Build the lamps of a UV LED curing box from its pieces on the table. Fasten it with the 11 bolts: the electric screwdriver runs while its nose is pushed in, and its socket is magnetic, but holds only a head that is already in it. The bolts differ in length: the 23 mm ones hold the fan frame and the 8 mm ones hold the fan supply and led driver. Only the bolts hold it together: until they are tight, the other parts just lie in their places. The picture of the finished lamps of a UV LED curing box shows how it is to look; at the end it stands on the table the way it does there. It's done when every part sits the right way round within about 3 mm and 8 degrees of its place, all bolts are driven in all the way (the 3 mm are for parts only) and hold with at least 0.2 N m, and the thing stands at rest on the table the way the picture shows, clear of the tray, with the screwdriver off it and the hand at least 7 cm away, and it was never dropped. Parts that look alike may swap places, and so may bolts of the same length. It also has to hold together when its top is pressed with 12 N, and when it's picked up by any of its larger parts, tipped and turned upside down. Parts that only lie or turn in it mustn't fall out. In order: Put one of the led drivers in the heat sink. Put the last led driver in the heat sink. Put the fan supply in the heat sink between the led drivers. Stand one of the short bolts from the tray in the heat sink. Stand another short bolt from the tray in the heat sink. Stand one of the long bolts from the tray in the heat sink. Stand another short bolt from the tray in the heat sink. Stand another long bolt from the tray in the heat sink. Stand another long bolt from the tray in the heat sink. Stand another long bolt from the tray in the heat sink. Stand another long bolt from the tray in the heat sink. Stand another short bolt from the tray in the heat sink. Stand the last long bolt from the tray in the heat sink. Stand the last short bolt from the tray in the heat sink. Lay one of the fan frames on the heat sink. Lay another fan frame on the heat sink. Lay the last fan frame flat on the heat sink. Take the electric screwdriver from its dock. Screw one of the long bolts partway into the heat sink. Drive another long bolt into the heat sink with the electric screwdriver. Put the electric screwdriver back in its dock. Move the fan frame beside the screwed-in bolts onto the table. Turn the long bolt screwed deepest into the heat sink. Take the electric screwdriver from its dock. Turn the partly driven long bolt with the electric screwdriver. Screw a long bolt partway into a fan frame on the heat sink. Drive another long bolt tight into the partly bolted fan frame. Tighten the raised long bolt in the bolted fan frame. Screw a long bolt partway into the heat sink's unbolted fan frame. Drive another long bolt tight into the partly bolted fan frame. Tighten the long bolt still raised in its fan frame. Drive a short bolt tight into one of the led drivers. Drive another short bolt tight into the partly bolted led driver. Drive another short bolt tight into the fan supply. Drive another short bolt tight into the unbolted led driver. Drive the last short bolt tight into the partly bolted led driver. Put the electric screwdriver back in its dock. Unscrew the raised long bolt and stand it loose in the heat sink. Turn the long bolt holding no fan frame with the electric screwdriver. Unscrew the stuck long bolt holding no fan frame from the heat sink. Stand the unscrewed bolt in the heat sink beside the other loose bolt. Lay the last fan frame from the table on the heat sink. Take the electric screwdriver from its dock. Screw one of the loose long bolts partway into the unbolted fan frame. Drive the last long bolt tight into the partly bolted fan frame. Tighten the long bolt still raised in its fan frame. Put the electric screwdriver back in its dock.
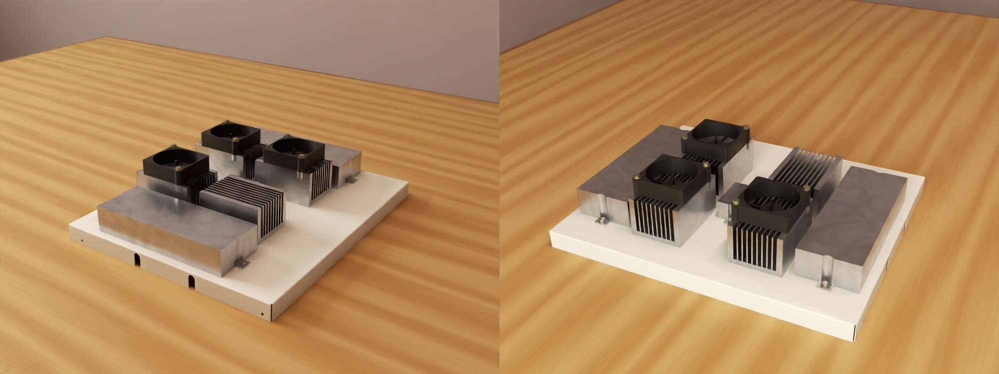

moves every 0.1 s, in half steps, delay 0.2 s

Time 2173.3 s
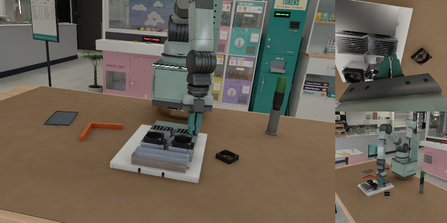C519 R526588457500600500600500490010e521452484

R502500499500598500500e516500501
R502500499500598500500
R500500500500592500500
R500500500500582500500
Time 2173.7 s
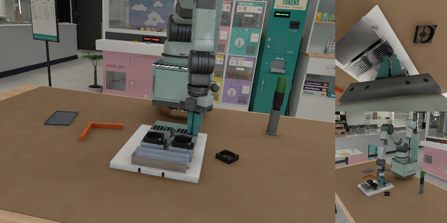C519 R526588457500600500570500429010e524452484

R500500500500566500500
R498500501500548500500
R498500501500534500500
hold
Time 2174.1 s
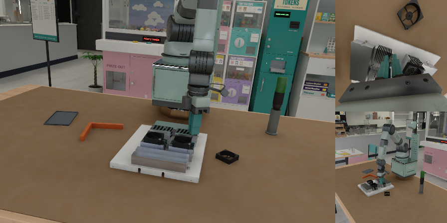C519 R526588456500600500523500403010e528452485

hold
R500500500500500500500
hold
hold
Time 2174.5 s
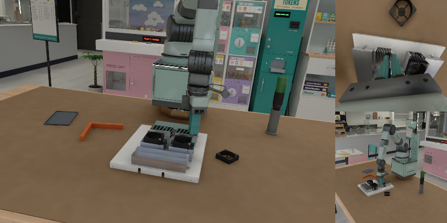C519 R526588457500600500512500401010e529452485

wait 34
R500500500500512500500
R500500500500526500500
R500500500500542500500
R500500500500556500500
R500500500500572500500
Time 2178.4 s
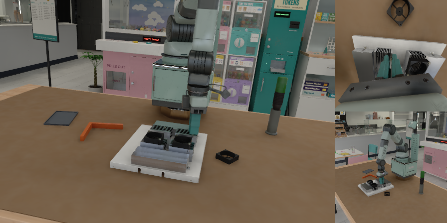C519 R526588457500600500500500400010e530452485

R500500500500586500500
R500500500500592500500
R501500502500594500500
R500500500498584501500
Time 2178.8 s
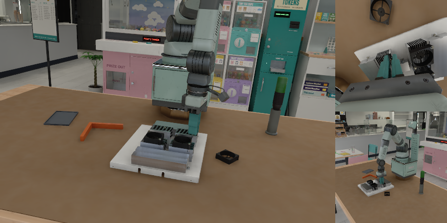C519 R526588457500600500448500414010e535453486

R502500499498568501500
R502500499500552500500
R500500500500538500500
R500500500500522500500
